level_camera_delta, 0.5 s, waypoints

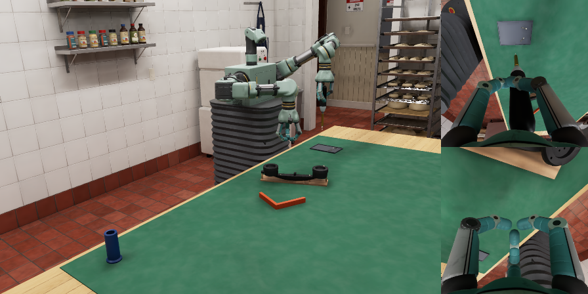R 288 523 1725, 0 100 0, -83 0 56, 11, tips 0 -14 133, 12 7 133, -12 7 132. L 516 395 2007, -3 100 -7, 97 1 -22, 29, tips 0 -9 137, -5 -17 143, -41 3 143. Base. Camera 671, -1 30 95, 100 5 0

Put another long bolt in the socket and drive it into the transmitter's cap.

R499500499500500500501t500501500i500500500m500500500 L499499499500500500485t500491492i478532472m544498484 B499365498
